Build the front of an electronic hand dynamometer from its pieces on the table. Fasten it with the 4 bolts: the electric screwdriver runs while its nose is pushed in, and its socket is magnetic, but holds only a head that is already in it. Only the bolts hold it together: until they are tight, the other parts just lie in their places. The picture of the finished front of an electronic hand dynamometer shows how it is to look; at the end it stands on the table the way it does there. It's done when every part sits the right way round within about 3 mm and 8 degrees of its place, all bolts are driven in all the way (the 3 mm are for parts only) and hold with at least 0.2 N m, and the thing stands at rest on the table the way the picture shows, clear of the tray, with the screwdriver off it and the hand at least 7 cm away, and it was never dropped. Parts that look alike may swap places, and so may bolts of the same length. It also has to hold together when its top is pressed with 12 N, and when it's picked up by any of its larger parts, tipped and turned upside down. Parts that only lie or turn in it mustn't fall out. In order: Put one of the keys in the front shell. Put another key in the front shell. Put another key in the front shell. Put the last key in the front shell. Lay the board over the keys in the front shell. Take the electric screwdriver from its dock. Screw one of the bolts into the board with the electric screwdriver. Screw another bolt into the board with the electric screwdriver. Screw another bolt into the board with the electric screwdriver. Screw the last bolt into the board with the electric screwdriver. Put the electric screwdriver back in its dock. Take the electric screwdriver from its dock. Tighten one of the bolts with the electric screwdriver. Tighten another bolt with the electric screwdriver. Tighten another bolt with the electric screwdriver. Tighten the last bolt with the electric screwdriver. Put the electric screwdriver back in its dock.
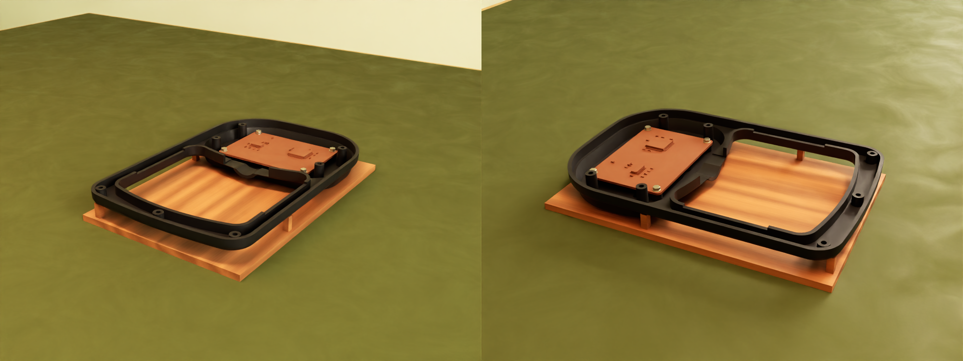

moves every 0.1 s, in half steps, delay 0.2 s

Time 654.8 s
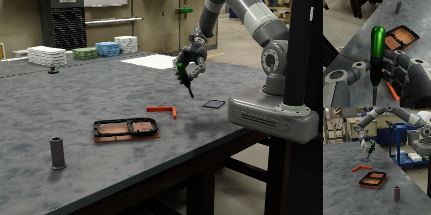C517 R521589643462559429411499546024t500474675i530522678m500522678r470522678e559496610

R456486450480518512500
R461486451480518512500m500487495
R463488451483518514500
R464490448483518516500e491490486
R466492448483516516500
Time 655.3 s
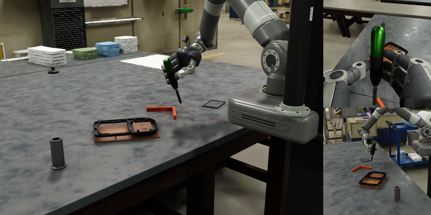C517 R507584629443540428421499562024t500474675i530522678m500522678r470521678e557492606

R463496445483516514500
R464496440483516516500
R468498439485516516500
R471502441485514516500
R473506442487514517500
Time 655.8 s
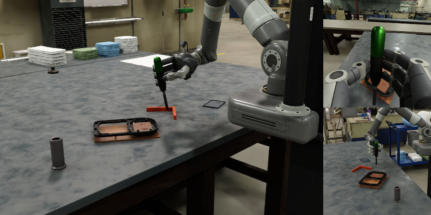C517 R497582614427519434433499574024t500474675i530522678m500522678r470521678e555490603

R476512448489512515500e484514503
R482516455490510512500
R484520465492508510500
R491522477493506508500
R495522487497504505500
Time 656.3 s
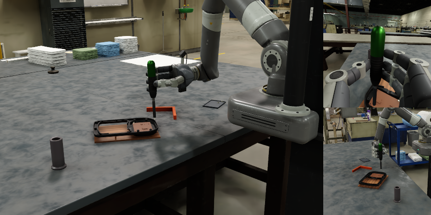C517 R489585600419501442442499581024t500474675i530522678m500522678r470521678e552492603

R497518495
R499514496
R500510500
R500506500
R500504500
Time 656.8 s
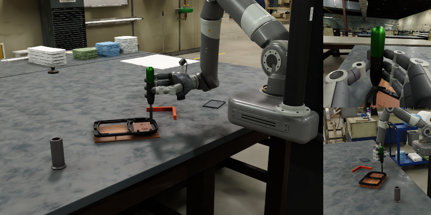C517 R488590597417498444444499583024t500474675i530522678m500522678r470521678e550497607

hold
hold
hold
hold
hold
hold
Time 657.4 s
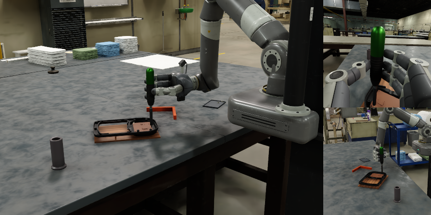C517 R488591597417498444444499583024t500474675i530522678m500522678r470521678e550498607

hold
hold
hold
hold
hold
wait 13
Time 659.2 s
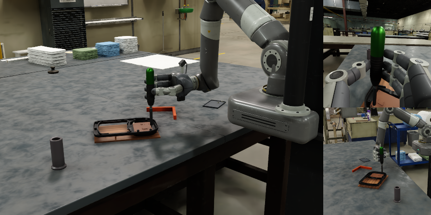C517 R488591597417498444444499583024t500474675i530522678m500522678r470521678e550498607

hold
hold
hold
hold
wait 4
R500498498
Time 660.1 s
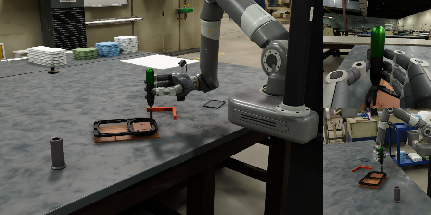C517 R488591597417498444444499583024t500474675i530522678m500522678r470521678e550498607

R501500494
R502502489
R503504487
R504504491
R501504496
R500502500
